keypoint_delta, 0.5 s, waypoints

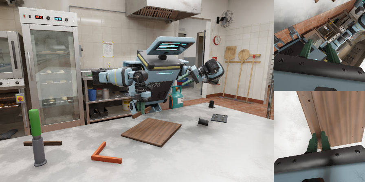R 21 308 969, 0 100 0, 85 0 -53, 12. L 304 158 1153, -83 50 26, -56 -75 -35, 42. Base. Camera 421, 0 19 98, 100 1 0

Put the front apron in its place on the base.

R477547515510501493489501506 L500500500
